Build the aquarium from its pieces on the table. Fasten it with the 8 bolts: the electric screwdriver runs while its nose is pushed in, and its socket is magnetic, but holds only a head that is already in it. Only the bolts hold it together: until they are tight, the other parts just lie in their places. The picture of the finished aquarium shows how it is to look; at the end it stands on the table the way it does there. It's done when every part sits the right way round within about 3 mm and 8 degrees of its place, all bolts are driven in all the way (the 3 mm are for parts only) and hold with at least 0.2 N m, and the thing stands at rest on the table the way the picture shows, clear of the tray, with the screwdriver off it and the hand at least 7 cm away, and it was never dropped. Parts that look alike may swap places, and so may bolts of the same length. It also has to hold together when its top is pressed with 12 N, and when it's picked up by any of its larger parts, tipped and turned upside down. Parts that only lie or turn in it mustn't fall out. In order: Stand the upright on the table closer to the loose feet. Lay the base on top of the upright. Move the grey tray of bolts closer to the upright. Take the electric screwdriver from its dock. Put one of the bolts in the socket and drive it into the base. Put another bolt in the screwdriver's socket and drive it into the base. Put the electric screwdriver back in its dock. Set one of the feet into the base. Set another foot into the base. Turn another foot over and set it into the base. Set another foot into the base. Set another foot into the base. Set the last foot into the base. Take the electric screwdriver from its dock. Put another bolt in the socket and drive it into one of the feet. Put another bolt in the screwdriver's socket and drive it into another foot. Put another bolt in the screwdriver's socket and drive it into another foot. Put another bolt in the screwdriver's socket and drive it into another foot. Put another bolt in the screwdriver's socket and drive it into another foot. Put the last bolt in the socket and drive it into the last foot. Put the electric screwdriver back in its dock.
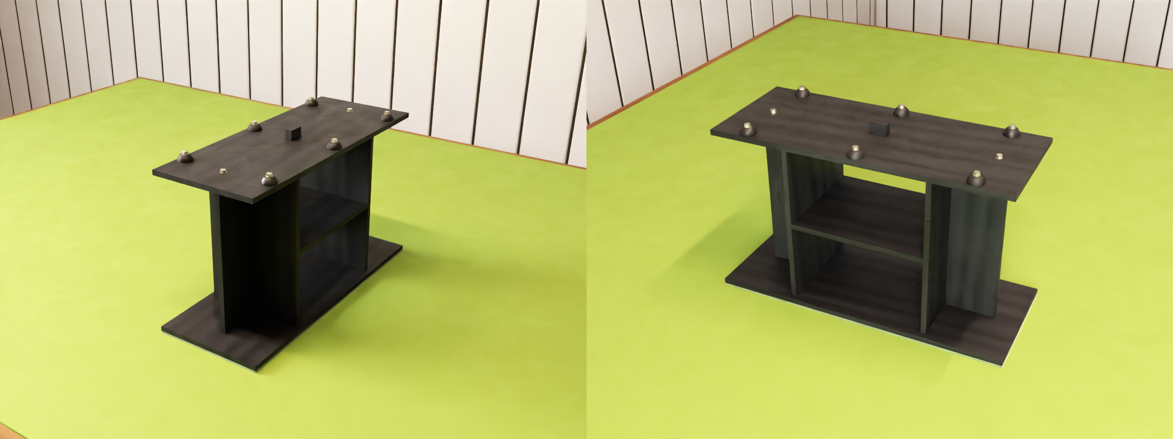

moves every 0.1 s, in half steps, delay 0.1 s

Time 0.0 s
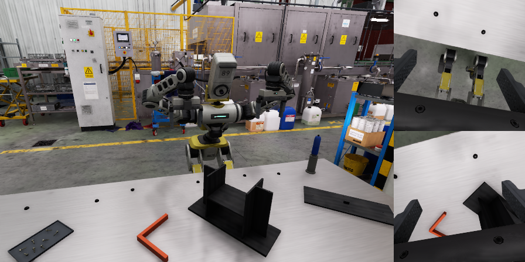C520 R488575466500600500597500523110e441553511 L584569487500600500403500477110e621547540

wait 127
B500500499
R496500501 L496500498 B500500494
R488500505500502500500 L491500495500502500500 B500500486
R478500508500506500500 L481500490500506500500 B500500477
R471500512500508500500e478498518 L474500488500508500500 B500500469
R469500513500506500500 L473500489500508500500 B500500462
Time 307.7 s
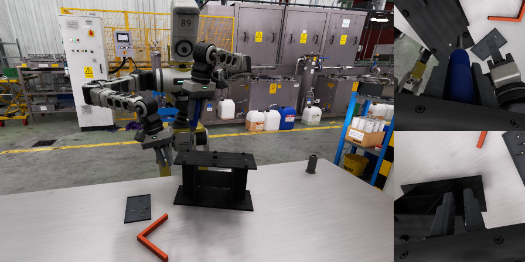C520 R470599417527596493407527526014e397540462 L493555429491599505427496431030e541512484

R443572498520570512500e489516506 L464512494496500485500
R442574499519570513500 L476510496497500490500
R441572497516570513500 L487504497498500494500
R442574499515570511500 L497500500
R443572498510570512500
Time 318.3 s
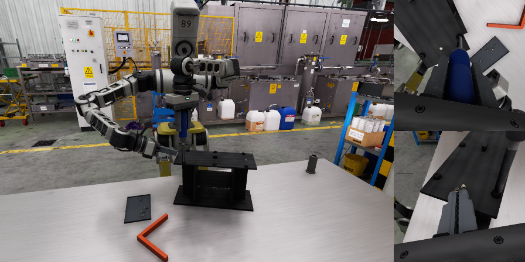C520 R480593441589536529534490407002e381555474 L487565428499600502427501431030e533516483

R512506508523508496500
R507510505512504498500e505520506
R504512502
R500514500 L500510500
R499512498500500500500e503512503
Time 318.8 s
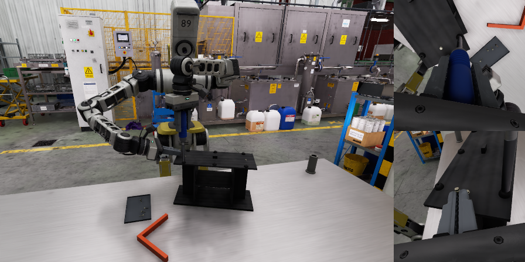C520 R482595443591531528530500405002e382560476 L487565428500600502427501431030e533515483

R500508500
hold
R500506500
L500510500
hold
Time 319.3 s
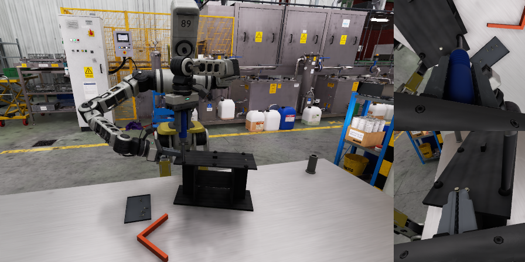C520 R482595443591531528530500405002e382562476 L487565428499600501427501431030e533516483

hold
hold
hold
hold
hold
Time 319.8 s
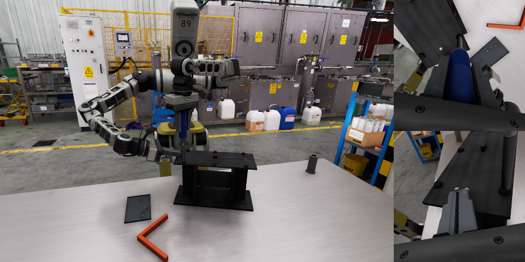C520 R482595443591530528530500405002e382562476 L487565428499600501428500431030e533516483

L499510498
hold
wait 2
L500508500
L500504500
L499498498
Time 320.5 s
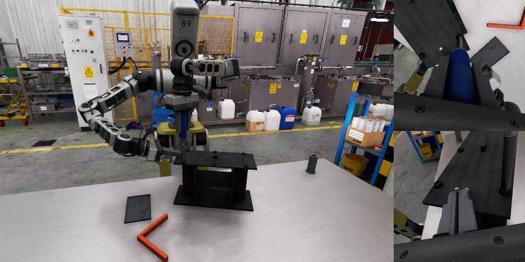C520 R482595443591530528530500405002e382562476 L487565428499600501427501431030e533516483

L499498498
L500500500
hold
hold
hold
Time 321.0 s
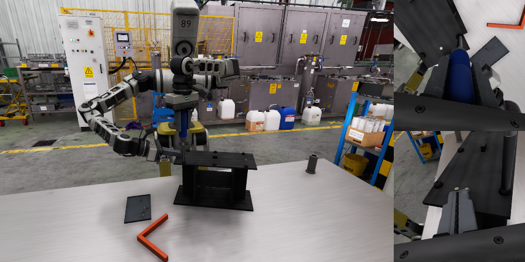C520 R482595443591530529530500405002e382562476 L487565428499600502427501431030e533515483

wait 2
L499500498
L499496498
L500488500
L500476500
L501464502
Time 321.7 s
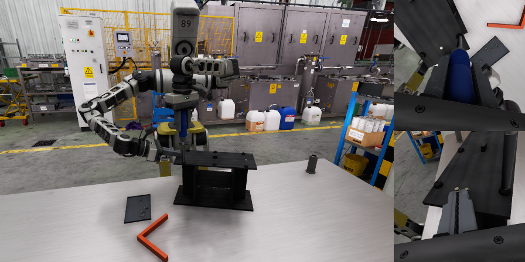C520 R482595443591530529530500405002e382562476 L487562428499600502427501431030e532514483

L503466510500500503500
L504468520498500507500
L507474533496500511500
L509480542497500513500e571480514
L510490546497500513500
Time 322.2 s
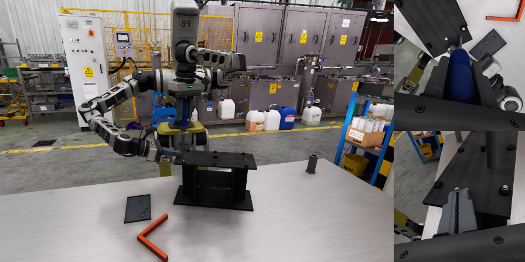C520 R482595443591530529530500405002e382562476 L488555435492600499427494432030e544509485

L507498546497500513500
L507500536498500510500
L504500523498500507500
L501500510
L500500503501500502500
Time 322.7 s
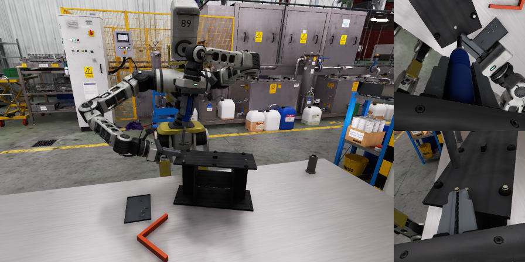C520 R482595443591530529530500405002e382562476 L489555444484599496428486432030e556509488

L500500500
L502500499
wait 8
L498502501
L496506501
L493512501
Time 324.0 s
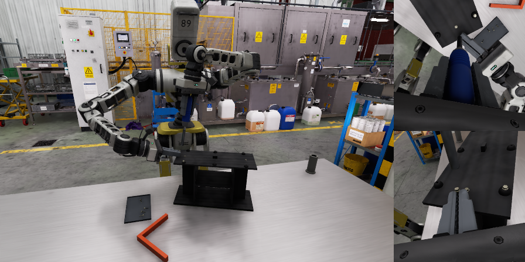C520 R482595443591530529530500405002e382562476 L489555444484599497428486432030e556510488

L491514502
L493514501
L494512499
L497510500
L498506501
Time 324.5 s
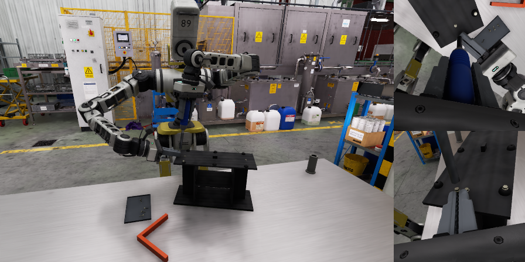C520 R482595443591530529530500405002e382562476 L487559444484599497428486432030e555512487

L500504500
L499502498
L499502498
L499504498
L499506498
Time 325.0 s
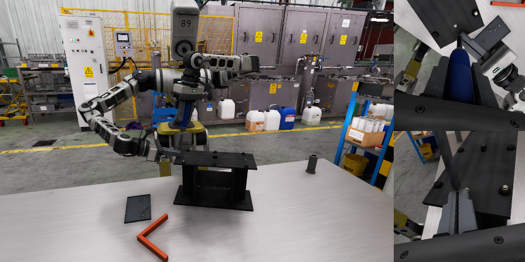C520 R482595443591530529530500405002e382562476 L487560444484599497428486432030e555512487

L497508500
L499512498
L499514498
L499514498
hold
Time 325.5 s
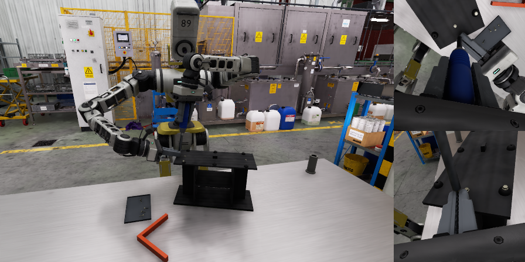C520 R482595443591531528530500405002e382562476 L487562444484599497428486432030e555513486

hold
L500504500
L500502500
L500502500
hold
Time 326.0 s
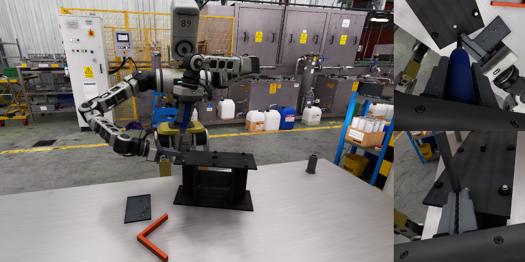C520 R482595443591530528530500405001e382562476 L487562444484599497428486432030e555513486

hold
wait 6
R500504500
R500502500
R500500500500500503514
R500500500501500502513
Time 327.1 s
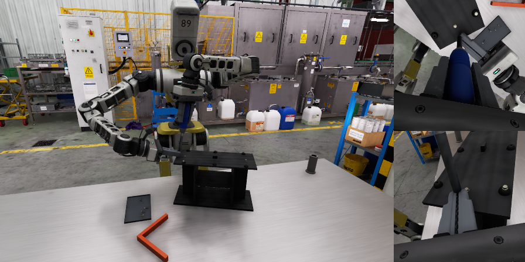C520 R482595443591531528530500405002e382561476 L487562444484599497428486432030e555513486

R500500500500500500500
hold
L500496500
L501488502e498486504
L501478502
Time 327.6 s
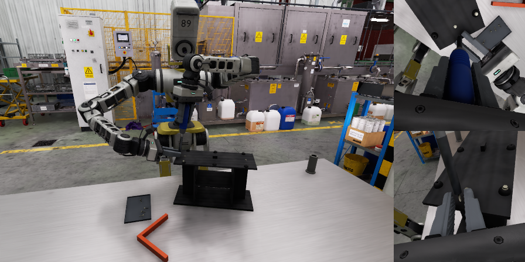C520 R482595443591531528530500405014e382561476 L487561444484599497428486432030e555512487

L504474502
L504478502
L503488500
hold
hold
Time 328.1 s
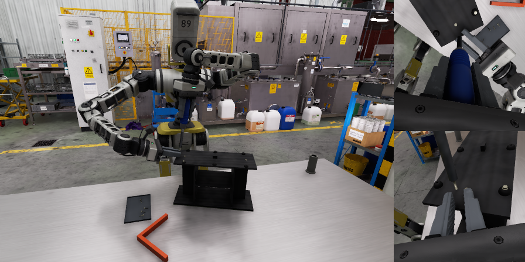C520 R482595443591531528530500405014e382561476 L487557444484599497428486432030e555510487

hold
hold
hold
hold
hold
hold
L500498500
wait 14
R498498501 L501496502
R494494499 L501492502
R491492495500500503500 L504492507500500497500
R483492488498500507500 L507494518502500490500
R472498479495500512500 L510498525504500486500
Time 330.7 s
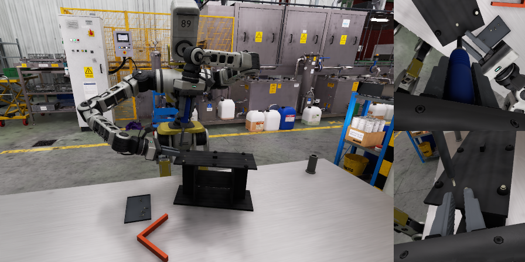C520 R480594441590534528530500405014e381560476 L488556446487599498428489432030e555509488

R463506468492498522500 L509500529504500486500
R455520459488498533500 L510504528504500486500
R449536449485500544500 L510508525505500488500
R445554444483500551500 L505506519504500492500
R446566441481498555500 L502502509
